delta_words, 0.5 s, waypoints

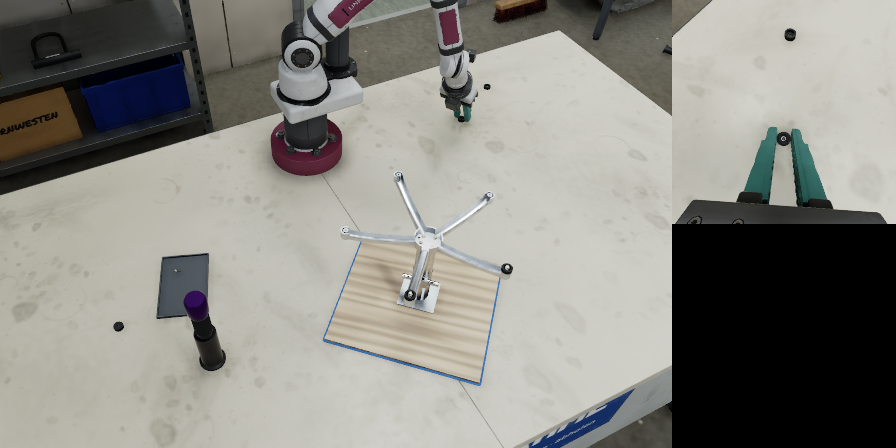R 320 997 1240, 26 88 39, 83 0 -55, 17. Camera 1014, 0 75 66, 100 0 0

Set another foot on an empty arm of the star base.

R left 1 up 13 near 5 cw 1 close 17
